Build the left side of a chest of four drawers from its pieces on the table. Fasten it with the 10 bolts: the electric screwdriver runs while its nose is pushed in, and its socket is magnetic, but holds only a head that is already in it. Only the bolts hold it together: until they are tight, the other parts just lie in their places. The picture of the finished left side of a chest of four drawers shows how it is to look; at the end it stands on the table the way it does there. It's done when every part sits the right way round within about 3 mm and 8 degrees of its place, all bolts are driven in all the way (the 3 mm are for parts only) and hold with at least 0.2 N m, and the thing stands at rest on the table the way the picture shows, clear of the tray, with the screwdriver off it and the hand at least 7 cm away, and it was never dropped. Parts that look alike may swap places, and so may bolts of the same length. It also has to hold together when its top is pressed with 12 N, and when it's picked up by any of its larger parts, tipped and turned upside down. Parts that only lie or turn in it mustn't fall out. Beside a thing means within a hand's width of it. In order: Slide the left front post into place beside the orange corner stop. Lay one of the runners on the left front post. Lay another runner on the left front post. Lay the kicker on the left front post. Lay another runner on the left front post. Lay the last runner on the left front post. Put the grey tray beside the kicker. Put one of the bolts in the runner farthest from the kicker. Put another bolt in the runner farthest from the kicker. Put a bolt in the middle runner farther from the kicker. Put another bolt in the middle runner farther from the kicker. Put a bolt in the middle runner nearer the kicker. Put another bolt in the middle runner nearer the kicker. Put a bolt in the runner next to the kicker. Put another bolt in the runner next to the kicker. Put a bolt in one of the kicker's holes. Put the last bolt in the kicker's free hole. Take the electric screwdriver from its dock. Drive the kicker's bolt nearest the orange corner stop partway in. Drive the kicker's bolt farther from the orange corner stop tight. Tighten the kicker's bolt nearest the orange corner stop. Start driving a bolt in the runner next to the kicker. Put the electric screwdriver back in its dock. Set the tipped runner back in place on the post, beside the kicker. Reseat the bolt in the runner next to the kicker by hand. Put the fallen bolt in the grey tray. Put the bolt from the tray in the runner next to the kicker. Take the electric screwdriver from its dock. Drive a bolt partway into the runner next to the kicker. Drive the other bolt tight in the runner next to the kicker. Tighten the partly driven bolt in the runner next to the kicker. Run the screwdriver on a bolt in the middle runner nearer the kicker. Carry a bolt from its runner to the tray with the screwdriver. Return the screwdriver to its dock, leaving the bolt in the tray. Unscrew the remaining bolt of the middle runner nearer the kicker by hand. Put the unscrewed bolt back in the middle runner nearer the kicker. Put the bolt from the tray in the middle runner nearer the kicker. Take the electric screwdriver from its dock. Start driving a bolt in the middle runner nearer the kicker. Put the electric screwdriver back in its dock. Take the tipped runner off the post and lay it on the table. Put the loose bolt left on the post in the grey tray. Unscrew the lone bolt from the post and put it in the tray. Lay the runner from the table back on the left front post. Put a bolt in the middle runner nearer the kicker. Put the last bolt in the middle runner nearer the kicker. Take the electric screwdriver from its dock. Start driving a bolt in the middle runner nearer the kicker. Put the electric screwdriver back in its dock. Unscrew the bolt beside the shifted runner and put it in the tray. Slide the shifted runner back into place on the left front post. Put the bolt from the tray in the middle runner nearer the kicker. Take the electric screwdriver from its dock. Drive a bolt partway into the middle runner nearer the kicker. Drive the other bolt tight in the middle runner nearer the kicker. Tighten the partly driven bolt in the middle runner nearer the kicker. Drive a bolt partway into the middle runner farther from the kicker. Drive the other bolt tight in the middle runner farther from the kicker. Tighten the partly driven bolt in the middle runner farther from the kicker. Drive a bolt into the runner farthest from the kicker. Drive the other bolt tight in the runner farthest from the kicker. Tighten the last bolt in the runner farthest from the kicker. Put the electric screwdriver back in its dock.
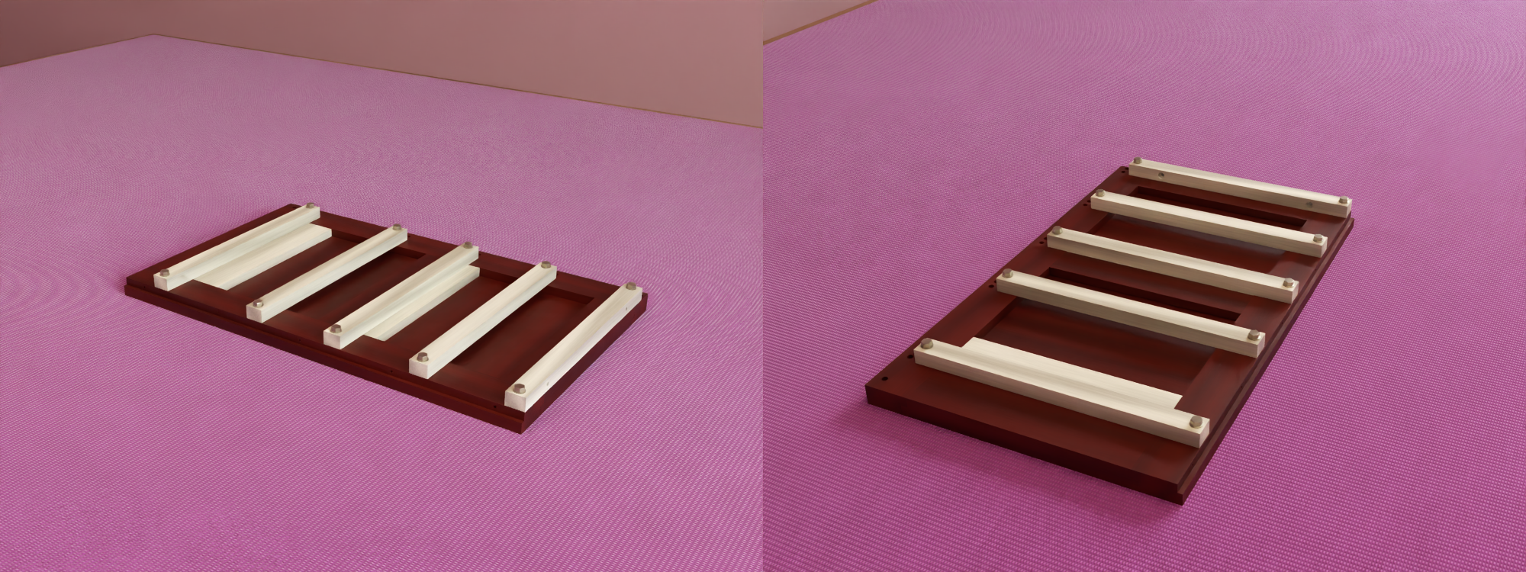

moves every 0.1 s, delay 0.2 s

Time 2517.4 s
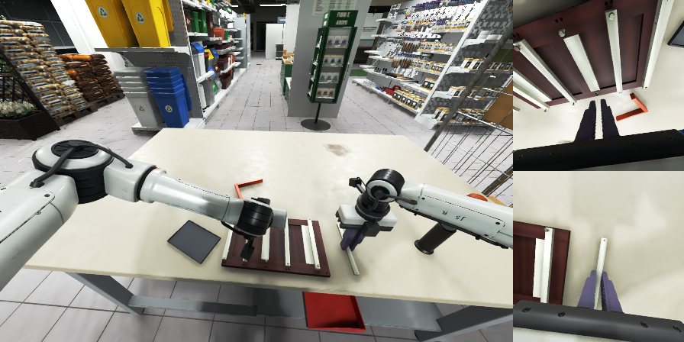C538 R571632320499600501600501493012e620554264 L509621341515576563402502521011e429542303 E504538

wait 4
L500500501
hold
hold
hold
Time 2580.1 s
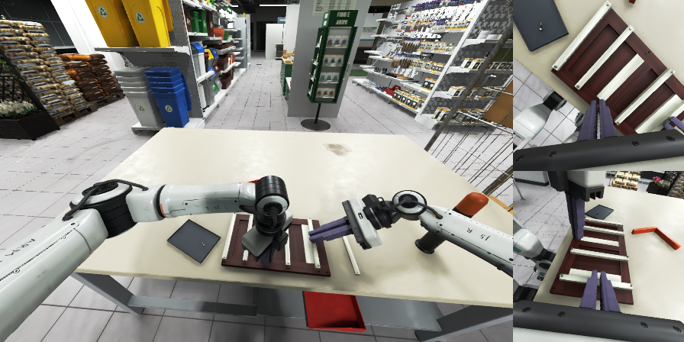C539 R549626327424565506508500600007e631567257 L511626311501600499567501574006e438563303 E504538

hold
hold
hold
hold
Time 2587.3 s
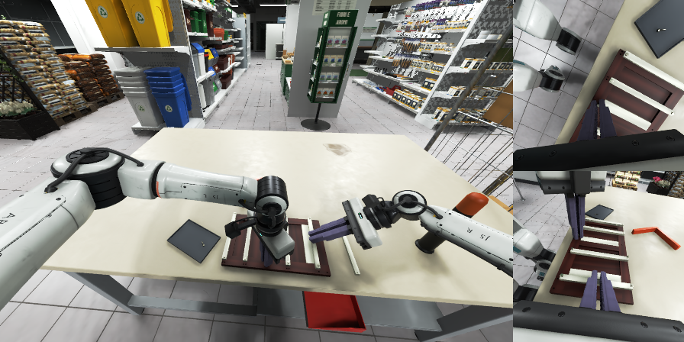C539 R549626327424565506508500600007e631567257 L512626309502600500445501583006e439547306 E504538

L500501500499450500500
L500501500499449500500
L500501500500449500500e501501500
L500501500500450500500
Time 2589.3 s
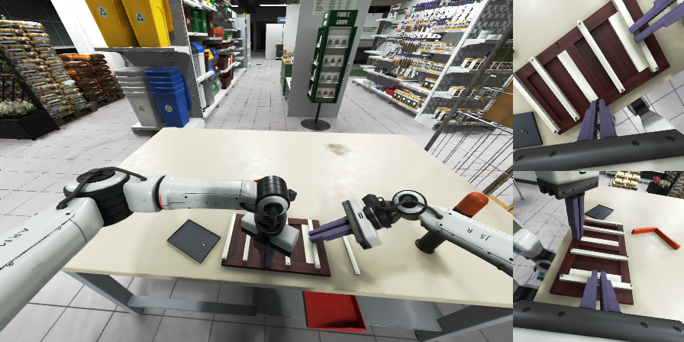C539 R549626327424565506508500600007e631567257 L513626312499600499592501461006e439557305 E504538

L500500501500449500500
L500500501500449500500
L500500501500452500500
L500500501500469500500
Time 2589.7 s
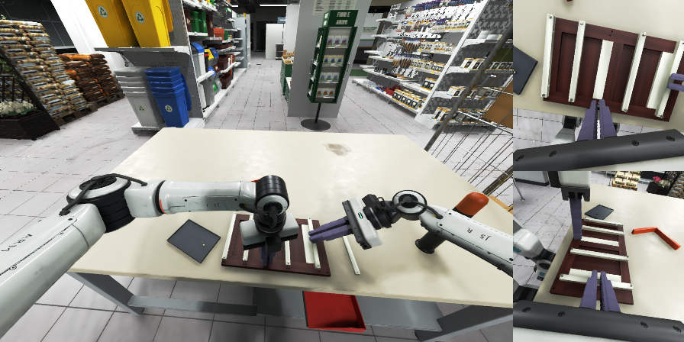C539 R549626327424565506508500600007e631567257 L512626311500600498594500535006e438560304 E504538

L500500501500488501500
hold
hold
hold
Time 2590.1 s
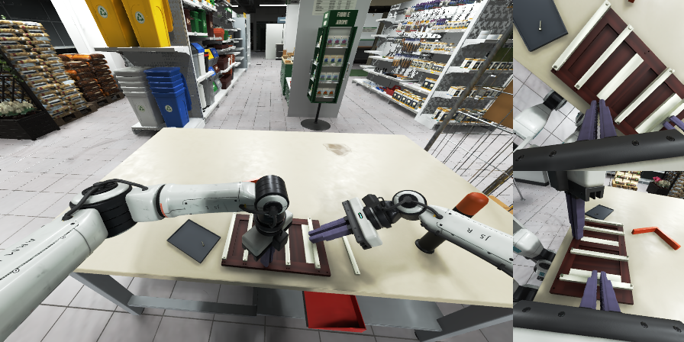C539 R549626327424565506508500600007e631567257 L511626310501600498567501574006e439563303 E504538

hold
hold
hold
hold
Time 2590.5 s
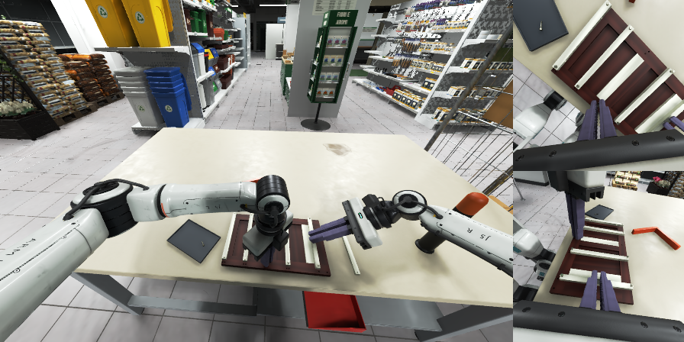C539 R549626327424565506508500600007e631567257 L511626311501600498567501574006e439563303 E504538

hold
hold
hold
hold
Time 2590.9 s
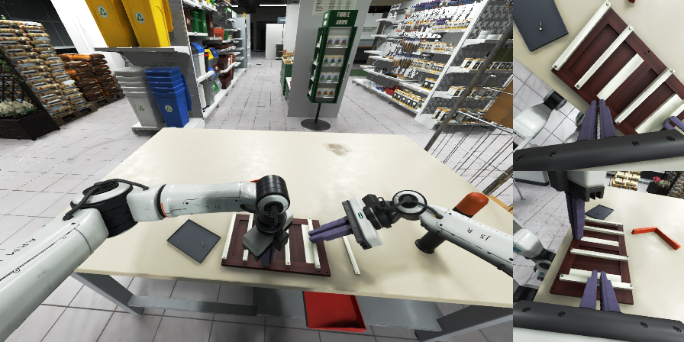C539 R549626327424565506508500600007e631567257 L511626311501600498567501574006e439563303 E504538

hold
hold
hold
hold
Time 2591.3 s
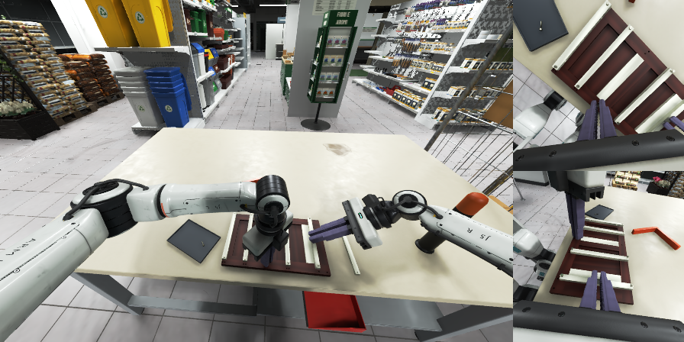C539 R549626327424565506508500600007e631567257 L511626311501600498567501574006e439563303 E504538

hold
hold
hold
hold
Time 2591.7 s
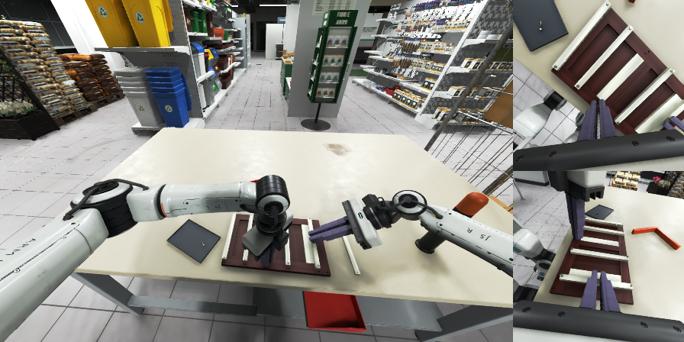C539 R549626327424565506508500600007e631567257 L511626311501600498567501574006e439563303 E504538

hold
hold
L500501501500500500515
L500501501500500500508
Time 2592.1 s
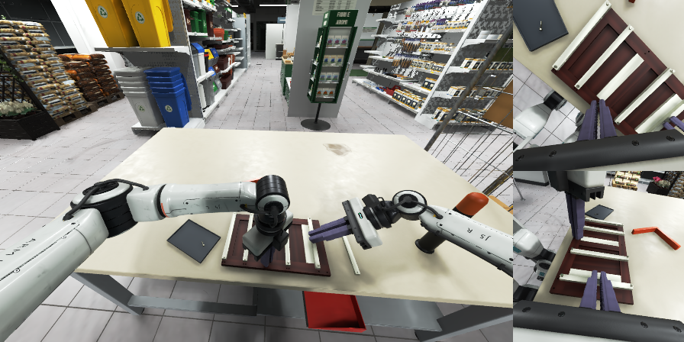C539 R549626327424565506508500600007e631567257 L511626311501600498567501574006e439563303 E504538

hold
hold
hold
hold
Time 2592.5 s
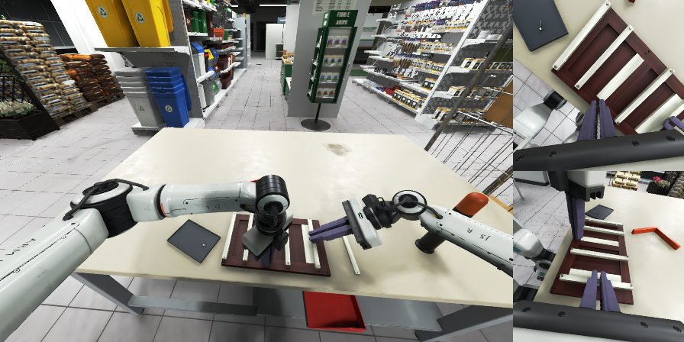C539 R549626327424565506508500600007e631567257 L511626311501600498567501574011e439563303 E504538

L501500500500502500500
L501500500500517500500
L500500500500537500500
L500500500500548500500
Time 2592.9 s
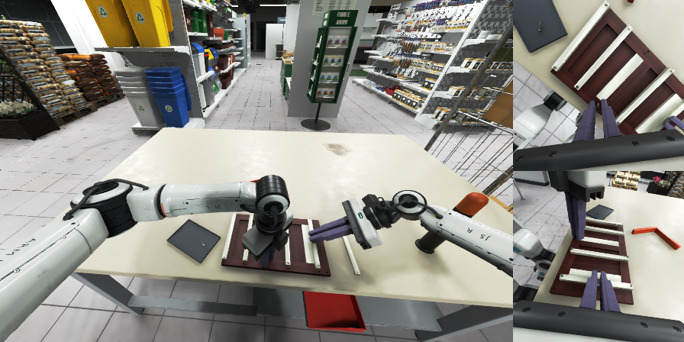C539 R549626327424565506508500600007e631567257 L512626311501600498570501571014e439563303 E504538

L500500500500550500500
L500500500500551500500
L500500500500551500500
L500500500500550500500
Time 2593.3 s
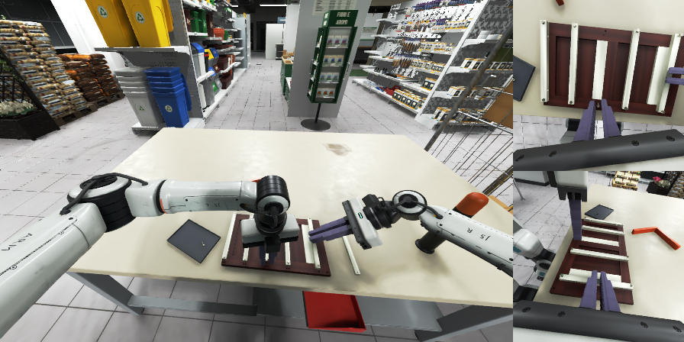C539 R549626327424565506508500600007e631567257 L512626312500600499600501508014e439560304 E504538

L500501500499550500500
L500500501499551500500
L500500501500551500500
L500501500500551500500
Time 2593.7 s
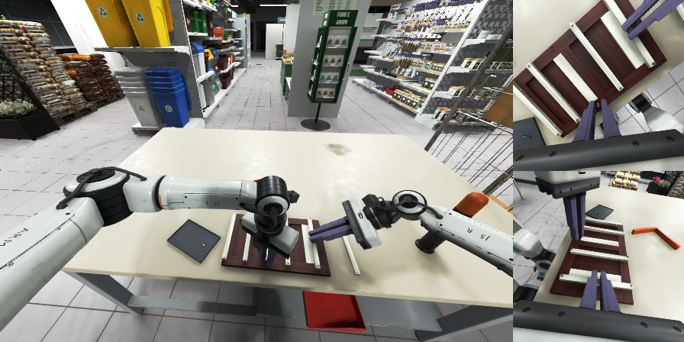C539 R549626327424565506508500600007e631567257 L513626312499600499578500437014e439556305 E504538

L501500501500550500500
L501500501500550500500
L500501500499551500500
L500500500499551500500
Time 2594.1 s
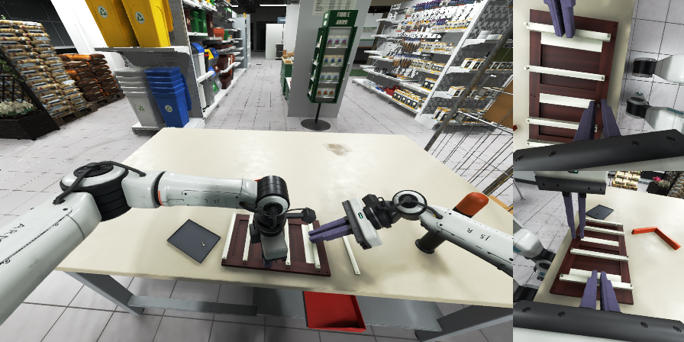C539 R549626327424565506508500600007e631567257 L515626311498600500512501401014e439554305 E504538

L500500501500550500500
L500501500500550500500
L500501500500551500500
L500500501500551500500
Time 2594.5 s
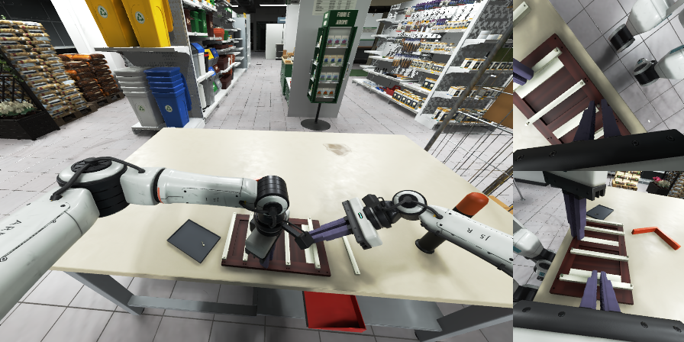C539 R549626327424565506508500600007e631567257 L515626310499600501440500420014e439551306 E504538

L500500501500551500500
L500500500500550500500
L500500500500550500500
L500500501500551501500
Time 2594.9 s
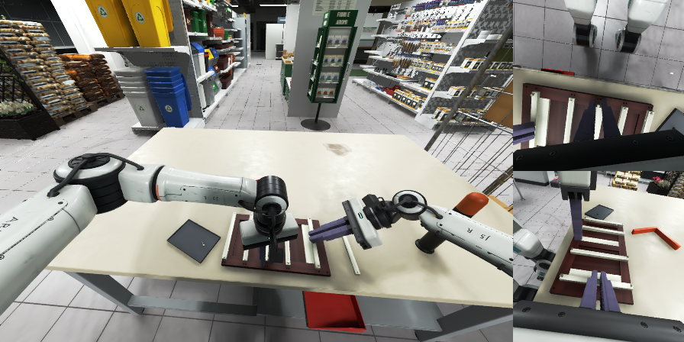C539 R549626327424565506508500600007e631567257 L514626309501600501401501484014e439549306 E504538

L500500501500551501500
L501501500500551500500
L500501500499549500500
L500501500500533500500
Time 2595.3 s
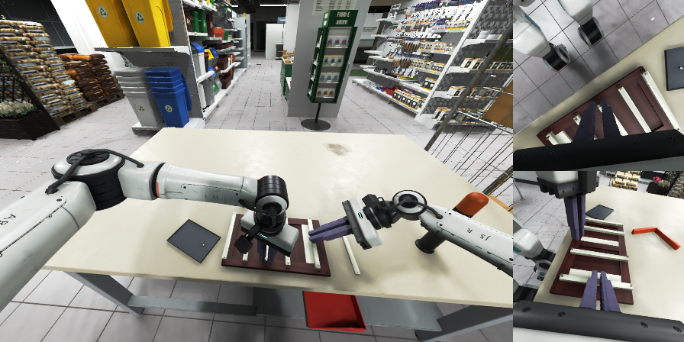C539 R549626327424565506508500600007e631567257 L513626308501600501418500557014e439547306 E504538

L501500501500513500500
hold
hold
L500501500500500500486
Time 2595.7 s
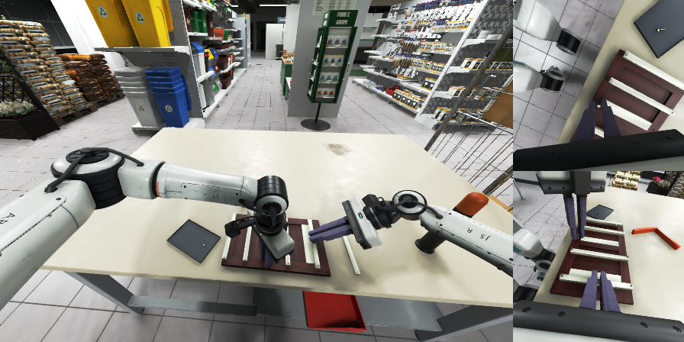C539 R549626327424565506508500600007e631567257 L512626309501600500446501584014e439547306 E504538

hold
hold
hold
hold
hold
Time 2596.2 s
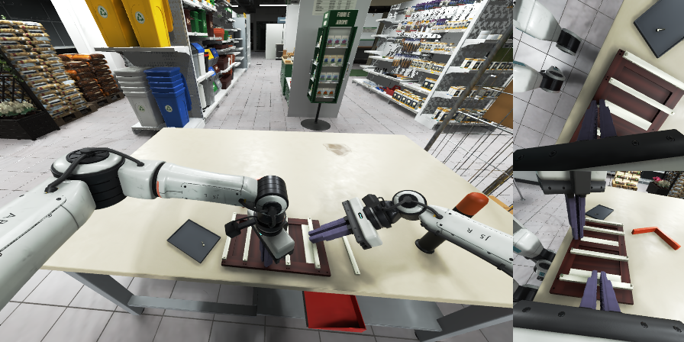C539 R549626327424565506508500600007e631567257 L512626309502600500446501584006e439547306 E504538

hold
hold
hold
hold
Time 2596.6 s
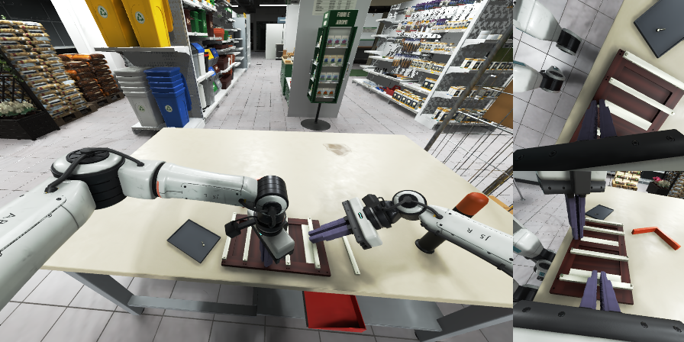C539 R549626327424565506508500600007e631567257 L512626309501600500446501584006e439547306 E504538

hold
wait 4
L500500500500490500500
L500500500500470500500e501498500
L500500500500455500500
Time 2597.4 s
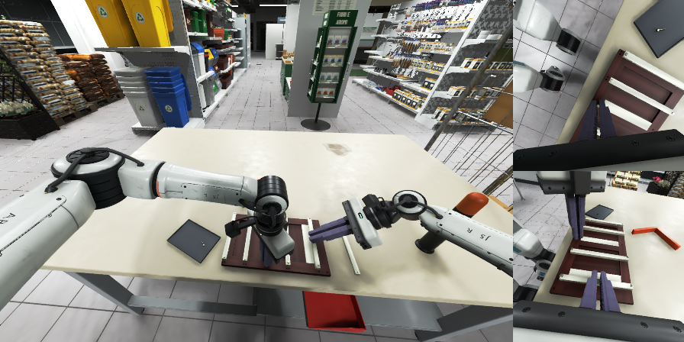C539 R549626327424565506508500600007e631567257 L512626309501600500445501583006e439547306 E504538

L500500500500450500500
L500500500499450500500
L500500500499450500500
L500500500500449500500
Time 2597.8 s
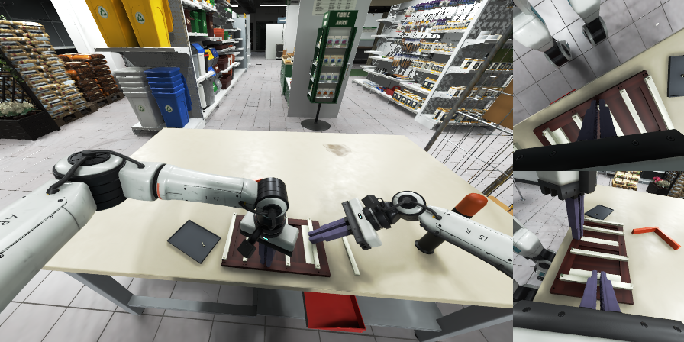C539 R549627327424565506508500600007e631567257 L513627308501600502405500532006e439548306 E504538

L500500500500449500500
L500500500500450500500
L501500500499450500500
L501500500500449500500
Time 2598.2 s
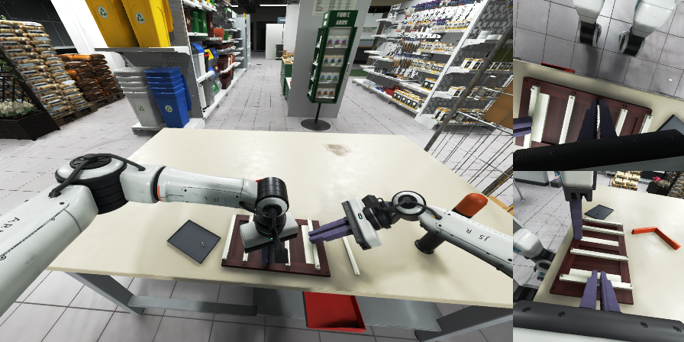C539 R549626327424565506508500600007e631567257 L514627309500600501410500457006e439550306 E504538

L500500500500449499500
L500500500500450499500
L501500500500450500500
L501500500500449500500
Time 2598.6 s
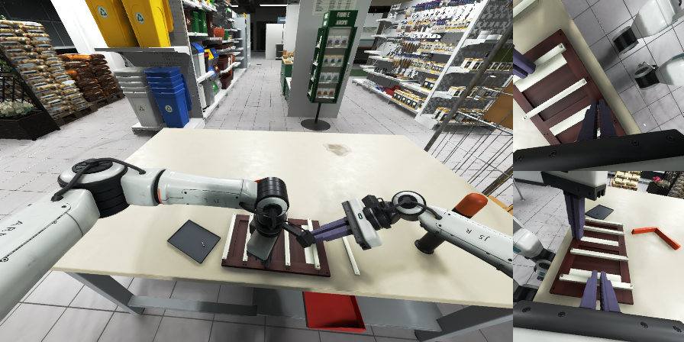C539 R549626327424565506508500600007e631567257 L515627310499600501464500407006e439552306 E504538

L500500500500449500500
L500500501500449499500
L501500501500449500500
L501500501500450500500
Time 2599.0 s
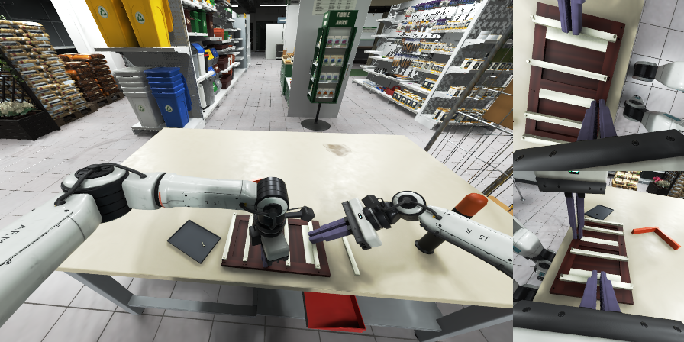C539 R549626327424565506508500600007e631567257 L514627311499600500539500408006e439554305 E504538

L501500501500450500500
L501499501500449500500
L501500501501449500500
L501500501501450500500
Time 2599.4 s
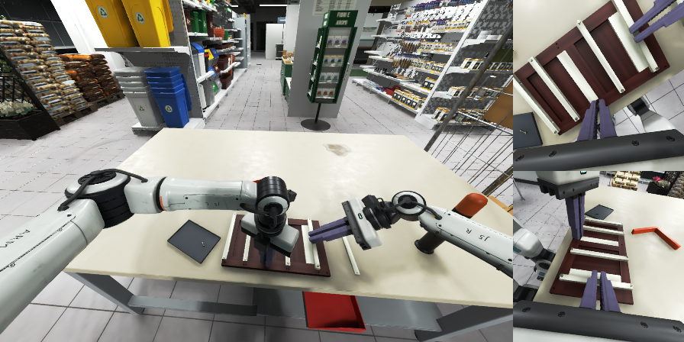C539 R549626327424565506508500600007e631567257 L513627312499600498592500460006e439557304 E504538

L501500501501450499500
L501500501500449499500
L500500501500449500500
L500500501500459500500
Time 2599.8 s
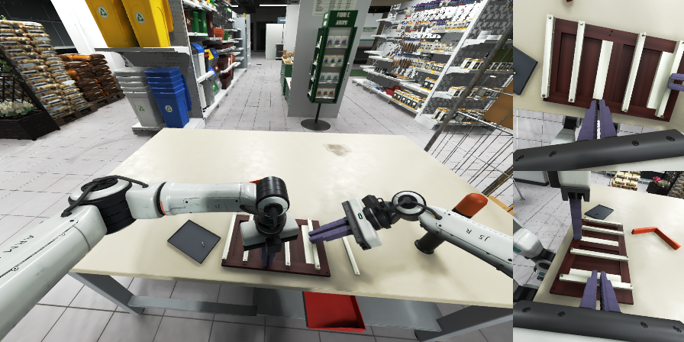C539 R549626327424565506508500600007e631567257 L512627311500600498594500535006e439561304 E504538

L500500501500479500500
hold
hold
hold
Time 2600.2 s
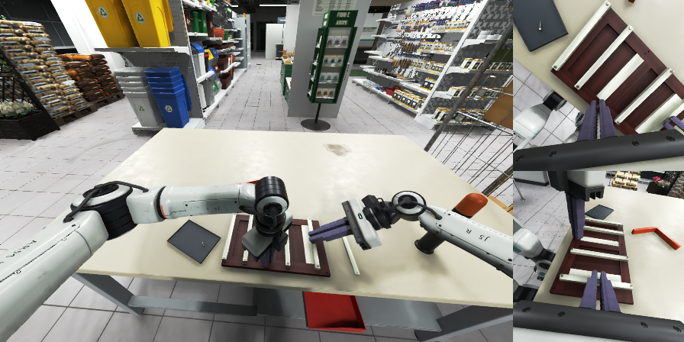C539 R549626327424565506508500600007e631567257 L511627311501600498567501574006e438564303 E504538

hold
hold
hold
hold
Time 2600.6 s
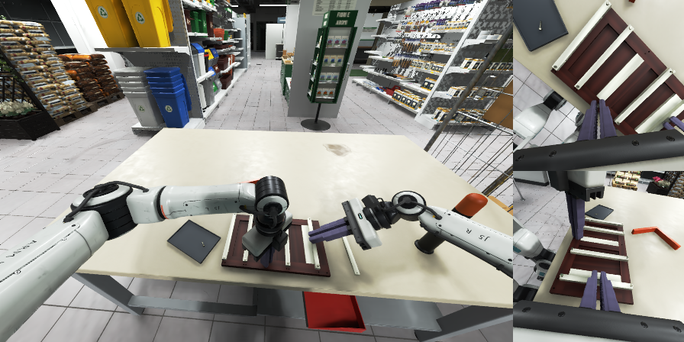C539 R549626327424565506508500600007e631567257 L511627311501600498567501574006e438564303 E504538

hold
hold
hold
hold
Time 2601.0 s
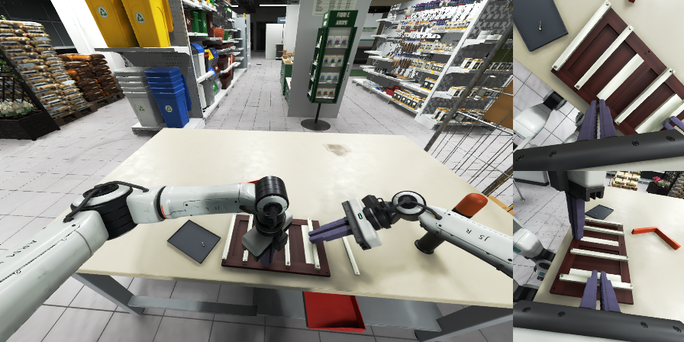C539 R549626327424565506508500600007e631567257 L511627311501600498567501574006e438564303 E504538

hold
hold
hold
hold
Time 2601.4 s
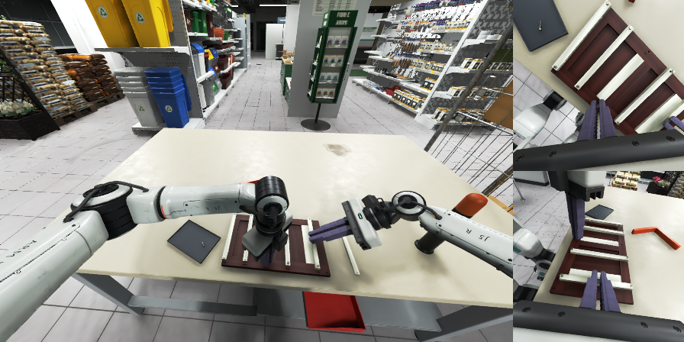C539 R549626327424565506508500600007e631567257 L511627311501600498568501574006e438564303 E504538

hold
hold
hold
hold
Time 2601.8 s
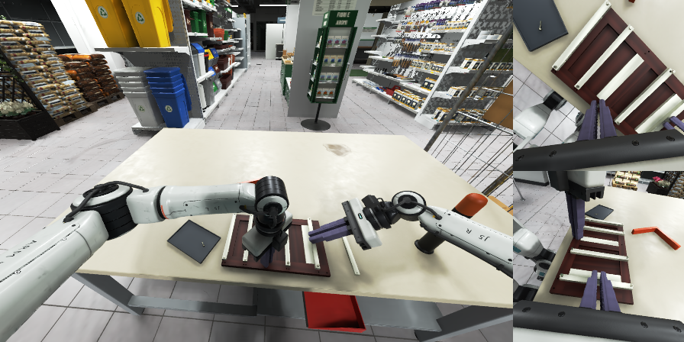C539 R549626327424565506508500600007e631567257 L511627311501600498568501574006e438564303 E504538

hold
hold
hold
hold
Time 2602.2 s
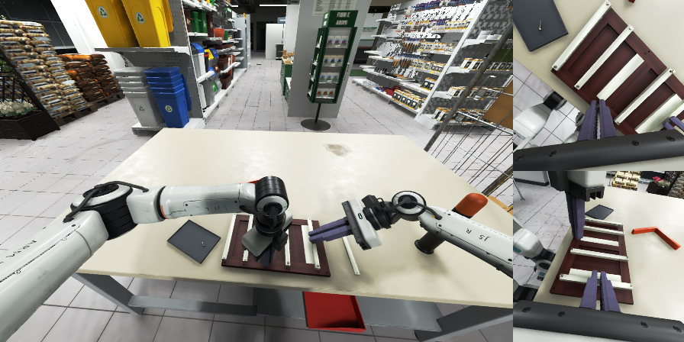C539 R549626327424565506508500600007e631567257 L511627311501600498568501574006e438564303 E504538

hold
hold
hold
hold
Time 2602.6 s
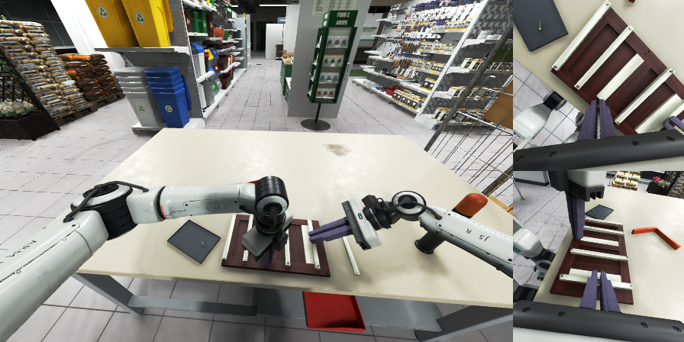C539 R549626327424565506508500600007e631567257 L511627311501600498568501574006e438564303 E504538

hold
hold
hold
hold
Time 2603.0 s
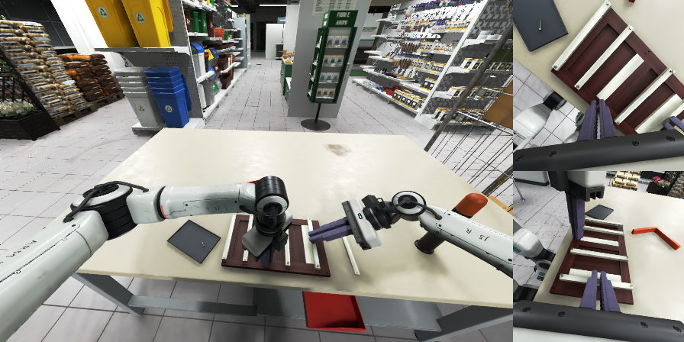C539 R549626327424565506508500600007e631567257 L511627311501600498568501574006e438564303 E504538

hold
hold
hold
hold
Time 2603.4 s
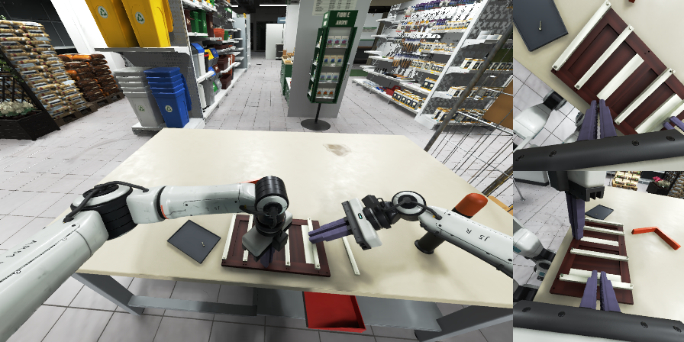C539 R549626327424565506508500600007e631567257 L511627311501600498568501574006e438564303 E504538

hold
hold
hold
hold
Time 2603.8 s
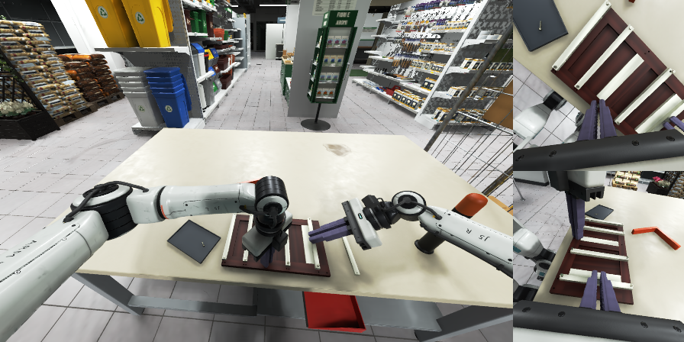C539 R549626327424565506508500600007e631567257 L511627311501600498568501574006e438564303 E504538

hold
hold
hold
hold
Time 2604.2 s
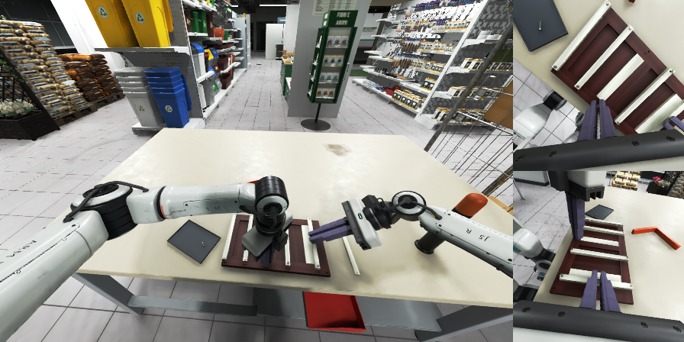C539 R549626327424565506508500600007e631567257 L511627311501600498567501574006e438564303 E504538

hold
hold
hold
hold
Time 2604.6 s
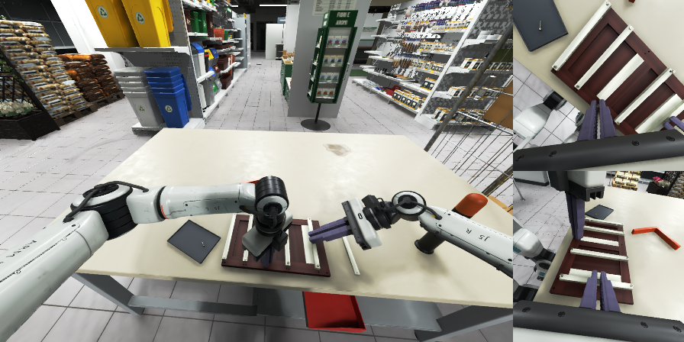C539 R549626327424565506508500600007e631567257 L511627311501600498568501574006e438564303 E504538

hold
L500500500500500500514
L500500500500500500508
hold
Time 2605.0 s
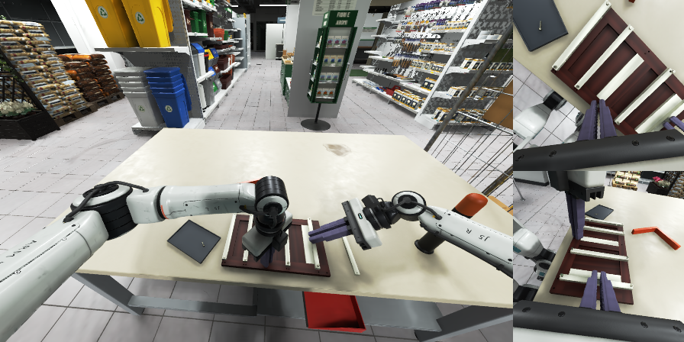C539 R549626327424565506508500600007e631567257 L511627311501600498568501574006e438564303 E504538

hold
hold
hold
L501500501500511500500
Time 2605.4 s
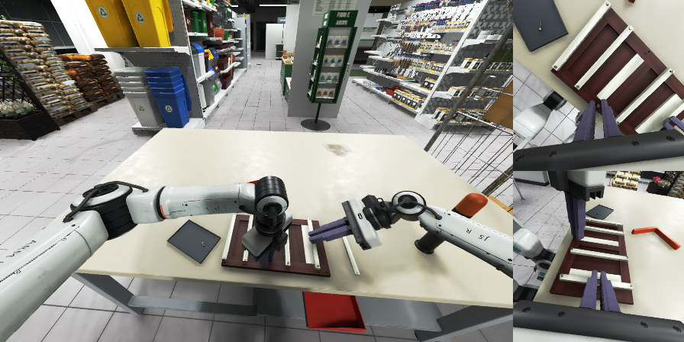C539 R549626327424565506508500600007e631567257 L511627311501600498567500574014e438564303 E504538

L501500501500532500500
L500500501500546500500
L500500500500550500500
L500500500500550500500
